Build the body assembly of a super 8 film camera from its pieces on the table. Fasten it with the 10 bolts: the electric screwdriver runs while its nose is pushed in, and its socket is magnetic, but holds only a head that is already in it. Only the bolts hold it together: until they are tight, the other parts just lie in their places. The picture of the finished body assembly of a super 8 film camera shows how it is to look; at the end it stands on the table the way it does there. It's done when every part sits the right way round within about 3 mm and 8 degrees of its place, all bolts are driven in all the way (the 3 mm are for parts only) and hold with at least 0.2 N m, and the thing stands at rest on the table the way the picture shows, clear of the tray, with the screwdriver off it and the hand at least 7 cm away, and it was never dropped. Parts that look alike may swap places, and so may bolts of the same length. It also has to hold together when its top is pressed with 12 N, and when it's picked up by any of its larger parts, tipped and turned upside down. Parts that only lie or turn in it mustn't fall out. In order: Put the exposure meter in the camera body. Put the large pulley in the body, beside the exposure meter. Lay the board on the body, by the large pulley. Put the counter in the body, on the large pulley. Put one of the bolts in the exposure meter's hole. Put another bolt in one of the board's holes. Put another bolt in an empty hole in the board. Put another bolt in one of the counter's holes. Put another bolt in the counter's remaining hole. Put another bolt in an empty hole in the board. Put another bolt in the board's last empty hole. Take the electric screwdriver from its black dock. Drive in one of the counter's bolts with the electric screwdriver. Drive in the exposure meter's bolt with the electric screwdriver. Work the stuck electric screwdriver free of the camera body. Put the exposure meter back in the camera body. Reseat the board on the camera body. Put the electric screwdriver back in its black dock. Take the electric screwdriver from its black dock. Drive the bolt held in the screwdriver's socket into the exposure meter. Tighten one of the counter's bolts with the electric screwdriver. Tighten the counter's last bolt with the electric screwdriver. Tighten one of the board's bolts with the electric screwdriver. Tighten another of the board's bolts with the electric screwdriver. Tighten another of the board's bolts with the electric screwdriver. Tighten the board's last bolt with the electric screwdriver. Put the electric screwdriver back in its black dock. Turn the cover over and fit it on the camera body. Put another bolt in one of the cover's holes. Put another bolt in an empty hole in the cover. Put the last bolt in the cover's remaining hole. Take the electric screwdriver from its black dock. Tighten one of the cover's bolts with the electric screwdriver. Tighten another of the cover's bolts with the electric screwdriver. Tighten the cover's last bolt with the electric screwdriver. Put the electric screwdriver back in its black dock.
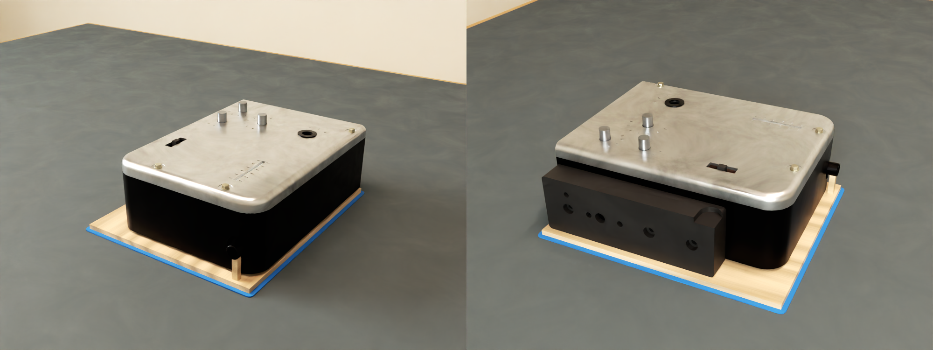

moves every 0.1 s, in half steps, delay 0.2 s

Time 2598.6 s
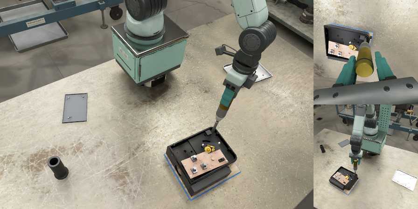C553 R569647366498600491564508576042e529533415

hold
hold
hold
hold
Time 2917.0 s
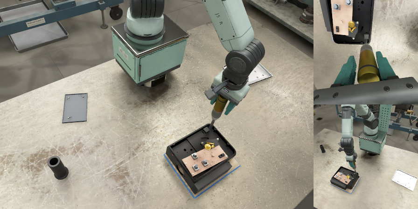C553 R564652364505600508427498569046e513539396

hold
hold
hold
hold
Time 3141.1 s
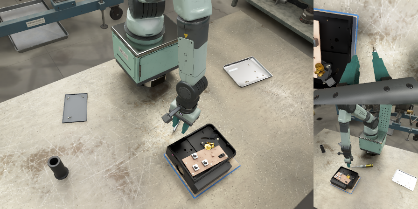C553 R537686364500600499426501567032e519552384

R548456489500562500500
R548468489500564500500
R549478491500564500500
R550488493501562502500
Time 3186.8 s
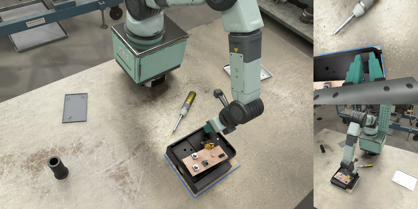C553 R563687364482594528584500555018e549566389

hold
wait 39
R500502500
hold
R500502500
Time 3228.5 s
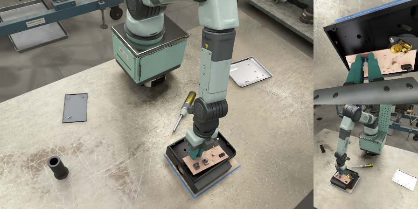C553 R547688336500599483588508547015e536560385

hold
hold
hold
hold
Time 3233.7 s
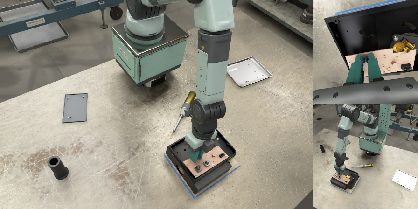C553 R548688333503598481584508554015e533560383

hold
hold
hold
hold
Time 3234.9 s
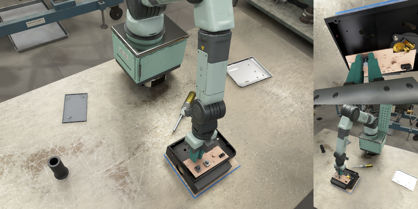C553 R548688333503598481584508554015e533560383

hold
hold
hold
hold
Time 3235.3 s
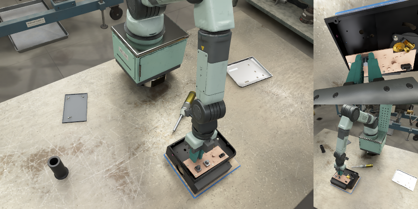C553 R548688333503598481584508554015e533560383

hold
hold
hold
hold
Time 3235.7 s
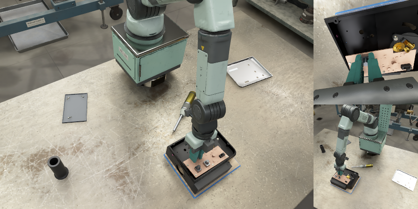C553 R548688333503598481584508554015e533560383

hold
hold
hold
hold
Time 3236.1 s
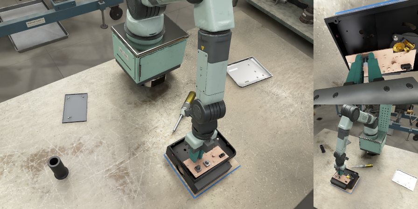C553 R548688333503598481584508554015e533560383

hold
hold
hold
hold
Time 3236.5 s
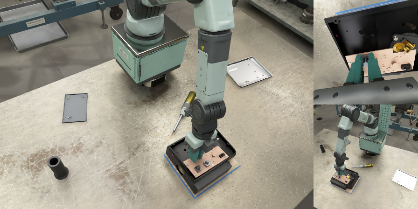C553 R548688333503598481584508554015e533560383

hold
hold
hold
hold
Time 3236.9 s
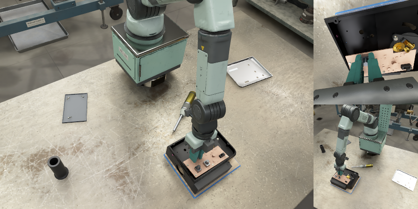C553 R548688333503598481584508554015e533560383

hold
hold
hold
hold
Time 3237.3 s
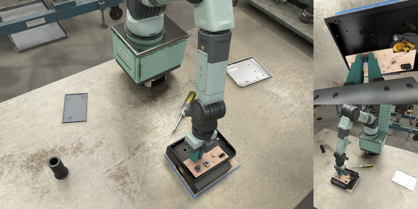C553 R548688333503598481584508554015e533560383

hold
hold
hold
hold
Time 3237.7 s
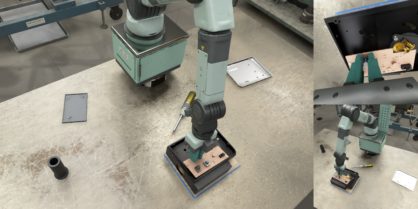C553 R548688333503598481584508554015e533560383

hold
hold
hold
hold
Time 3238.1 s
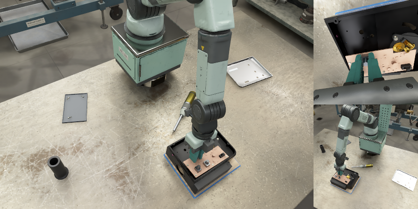C553 R548688333503598481584508554015e533560383

hold
hold
hold
hold
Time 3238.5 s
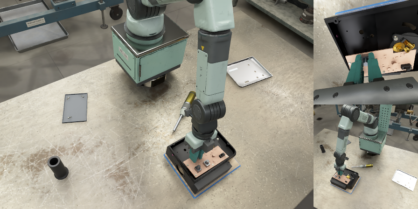C553 R548688333503598481584508554015e533560383

hold
hold
hold
hold
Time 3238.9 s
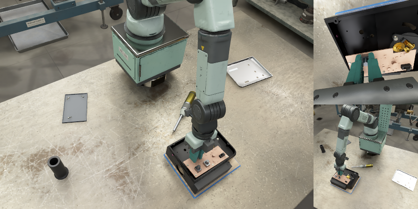C553 R548688333503598481584508554015e533560383

hold
hold
hold
hold
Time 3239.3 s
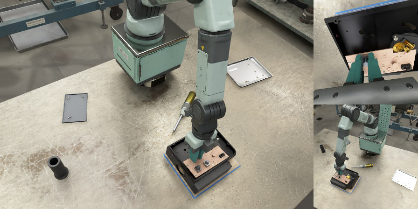C553 R548688333503598481584508554015e533560383

hold
hold
hold
hold
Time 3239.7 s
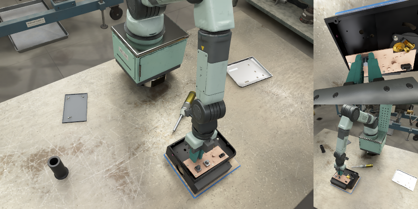C553 R548688334503598481584508554015e533560383

hold
hold
hold
hold
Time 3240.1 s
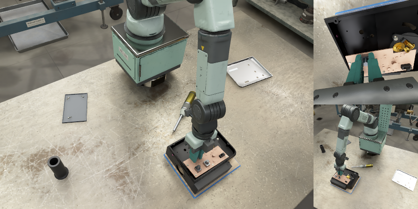C553 R548688334503598481584508554015e533560383

hold
hold
hold
hold
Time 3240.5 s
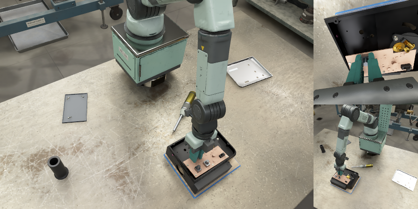C553 R548688334503598481584508554015e533560383

hold
hold
hold
hold
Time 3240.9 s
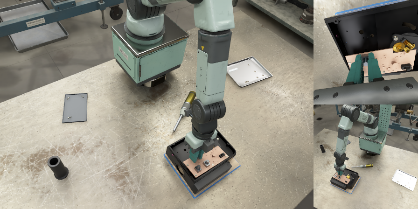C553 R548688334503598481584508554015e533560383

hold
hold
hold
hold
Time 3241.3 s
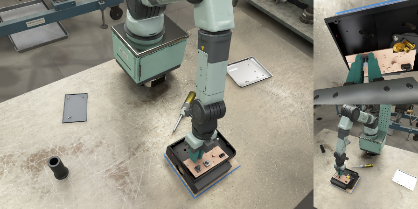C553 R548688334503598481584508554015e533560383

hold
hold
hold
hold
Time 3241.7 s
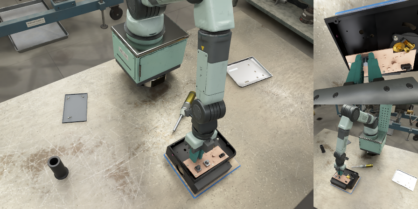C553 R548688334503598481584508554015e533560383

hold
hold
hold
hold
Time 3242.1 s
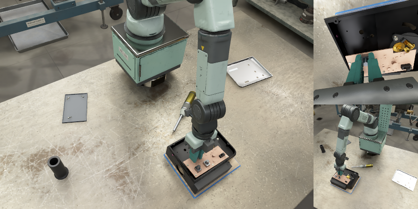C553 R548688334503598481584508554015e533560383

hold
hold
hold
hold
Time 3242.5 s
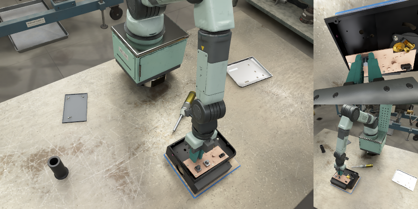C553 R548688334503598481584508554015e533560383

hold
hold
hold
hold
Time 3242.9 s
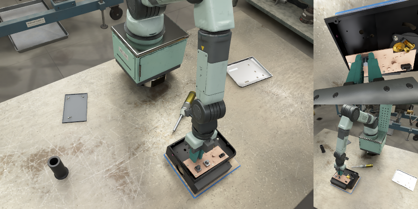C553 R548688334503598481584508554015e533560383

hold
hold
hold
hold
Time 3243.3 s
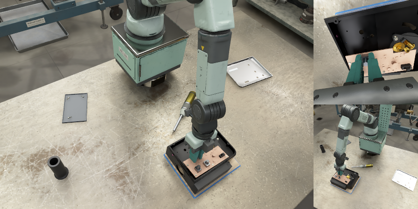C553 R548688334503598481584508554015e533560383

hold
hold
hold
hold
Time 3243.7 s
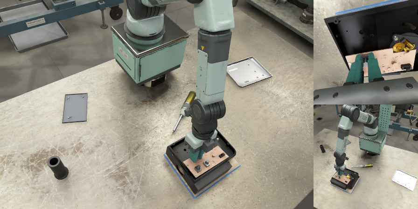C553 R548688334503598481584508554015e533560383

hold
hold
hold
hold
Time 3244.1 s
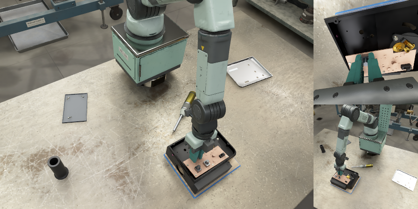C553 R548688334503598481584508554015e533560383

hold
hold
hold
hold
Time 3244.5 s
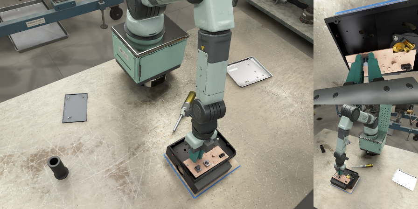C553 R548688334503598481584508554015e533560383

hold
hold
hold
hold
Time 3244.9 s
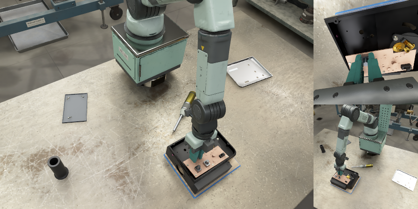C553 R548688334503598481584508554015e533560383

hold
hold
hold
R501500502
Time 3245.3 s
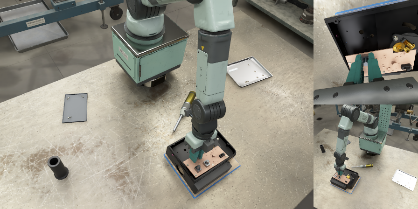C553 R548688334503598481584508554015e533560383

hold
hold
hold
hold
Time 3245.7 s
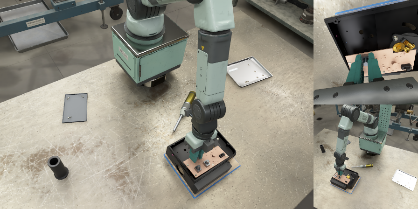C553 R548688334503598481584508554015e533560383

hold
hold
hold
hold
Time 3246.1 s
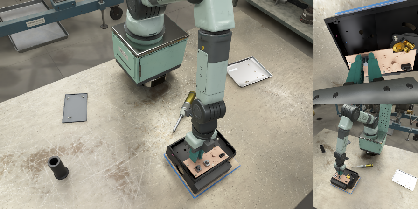C553 R548688334503598481584508554015e533560383

hold
hold
hold
hold
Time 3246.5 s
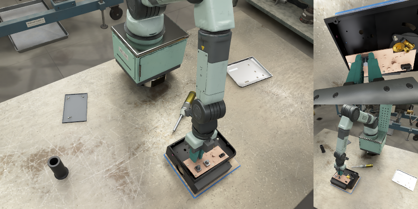C553 R548688334503598481584508554015e533560383

hold
hold
hold
hold
hold
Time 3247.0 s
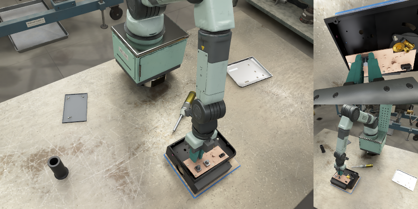C553 R548688334503598481584508554015e533560383

R500500500503498501500
R500500500504498500500
R500500500504500500500
R500502500
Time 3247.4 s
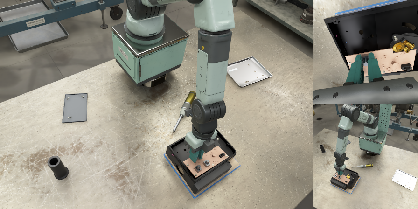C553 R548688334503598481584508554015e533560383

R500502500504498500500
hold
R500500500503500501500
R500500500504500500500
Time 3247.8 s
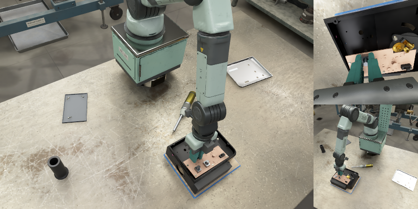C553 R548689334503599484584506554015e532561382

hold
R501500497503498501500
R502500499503500501500
R500500500504500500500
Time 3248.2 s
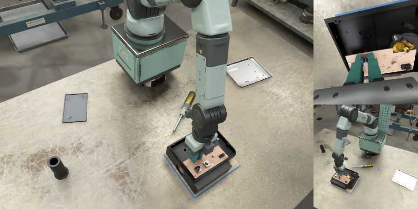C553 R548689333503599487584504554015e531561381

hold
R499500498502500499500
hold
hold
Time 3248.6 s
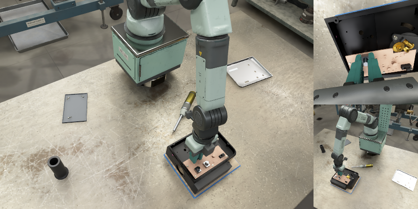C553 R548689333503599490584503554015e530562380

hold
hold
hold
Re490500495
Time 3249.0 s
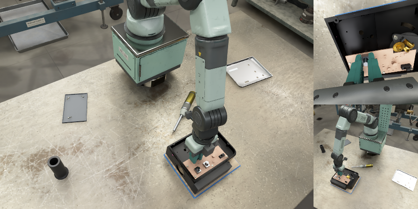C553 R548689333503599490584503554015e530562380

hold
hold
hold
hold
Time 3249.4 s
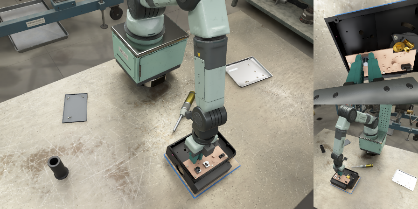C553 R548689333503599490584503554015e529562379

hold
hold
hold
hold
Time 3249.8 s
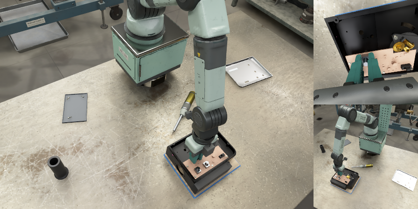C553 R548689333503599490584503554015e529562379

hold
hold
hold
hold
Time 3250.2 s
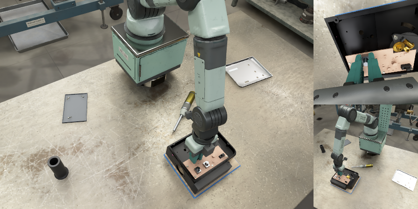C553 R548689333503599490584503554015e529562379

hold
hold
hold
hold
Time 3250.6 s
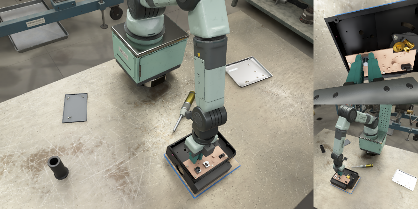C553 R548689333503599490584503554015e529562379

hold
hold
hold
hold
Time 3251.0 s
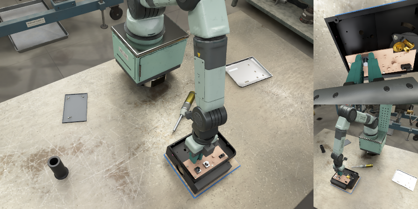C553 R548689333503599490584503554015e529562379

hold
hold
hold
hold
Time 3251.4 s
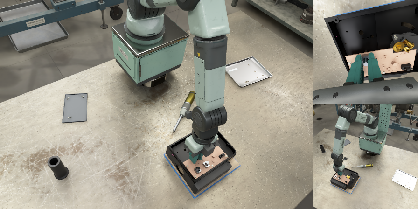C553 R548689333503599490584503554015e529562379

hold
hold
hold
hold
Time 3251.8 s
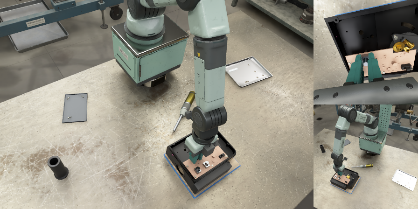C553 R548689333503599490584503554015e529562379

hold
hold
hold
hold
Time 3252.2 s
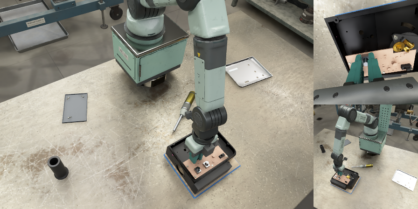C553 R548689333503599490584503554015e529562379

hold
hold
hold
hold
